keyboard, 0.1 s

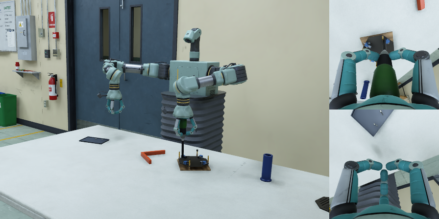R -294 388 1892, 1 100 0, 10 0 100, 10, tips 0 -13 133, 11 7 133, -11 6 133. L 98 397 1475, 3 100 3, -41 -2 91, 23, tips 0 20 131, 15 -11 131, -19 -7 132. Base. Camera 538, 1 18 98, 100 -3 0

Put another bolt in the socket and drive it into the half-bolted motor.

L> f1 x15
